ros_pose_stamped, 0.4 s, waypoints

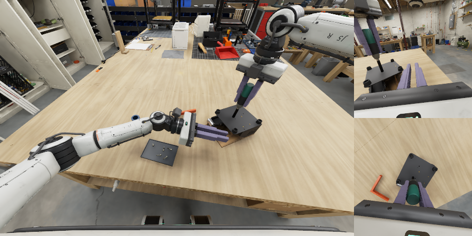R 528 -270 186, 1 0 -100, -75 -67 -1, 30. L 396 -180 123, -18 -97 -14, -98 18 0, 14. Base. Head 0 48. Camera 148 0 503, 67 0 -74, 0 -100 0
right_pose: {position: {x: 0.5284, y: -0.2701, z: 0.1856}, orientation: {x: -0.913, y: 0.409, z: -0.003, w: 0.002}}
right_gripper: {position: 0.0299}
left_pose: {position: {x: 0.3962, y: -0.1797, z: 0.1225}, orientation: {x: 0.484, y: -0.579, z: 0.420, w: 0.504}}
left_gripper: {position: 0.0144}
base: {forward: 0.0000, left: 0.0000, turn_left: 0.000}
head: {pan: -0.002, tilt: 0.839}

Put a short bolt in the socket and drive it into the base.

right_pose: {position: {x: 0.5284, y: -0.2701, z: 0.1769}, orientation: {x: -0.912, y: 0.409, z: -0.001, w: 0.004}}
right_gripper: {position: 0.0000}
left_pose: {position: {x: 0.3969, y: -0.1799, z: 0.1221}, orientation: {x: 0.484, y: -0.579, z: 0.420, w: 0.504}}
base: {forward: 0.0000, left: 0.0001, turn_left: 0.000}
